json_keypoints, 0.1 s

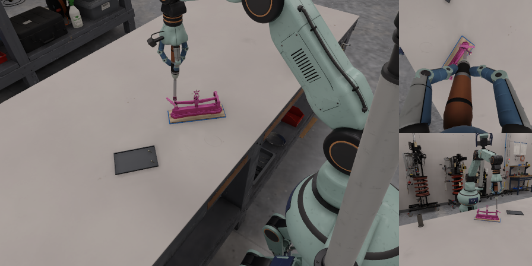R 594 -85 248, 3 2 -100, 80 -60 1, 22, tips 0 -25 145, 13 8 143, -16 8 144. Base. Camera -19 567 836, 42 -54 -73, -79 -61 -1
{"arm": {"points": [590.5, -87.0, 367.9, 576.9, -71.8, 247.7, 610.7, -97.4, 248.1], "thumb": [0.0, -24.5, 145.1], "index": [13.5, 8.0, 143.5], "middle": [-15.6, 7.6, 144.3]}, "base": [0.0, 0.0, 0.000]}

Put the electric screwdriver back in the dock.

{"arm": {"points": [592.0, -88.7, 368.0, 586.8, -75.0, 248.1, 603.2, -97.2, 248.0], "thumb": [-2.0, 5.5, 128.1], "index": [-9.3, -7.8, 125.6], "middle": [15.4, -13.4, 117.3]}, "base": [-0.1, 0.1, 0.000]}
